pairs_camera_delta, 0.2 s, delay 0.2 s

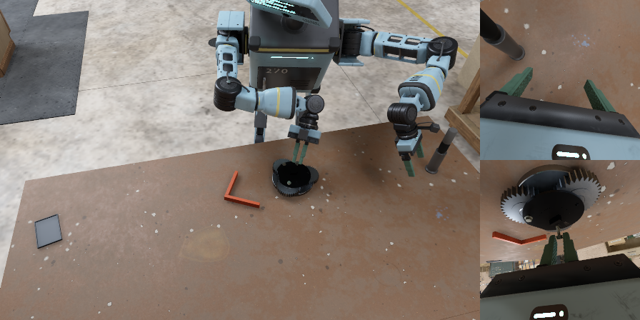R 211 1 1345, -24 97 10, 93 26 -27, 14. L 624 13 1303, 42 80 42, -56 60 -57, 101. Base. Camera 1078, -1 -69 -73

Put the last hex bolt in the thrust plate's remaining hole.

R: position x=+43 y=+23 z=+8 rotation rx=-2.6 ry=-1.5 rz=+0.6 grip=-14 | L: position x=+0 y=+0 z=+0 rotation rx=+0.1 ry=-0.2 rz=+0.3 | base forward=+0 left=+0 turn_left=+0.0
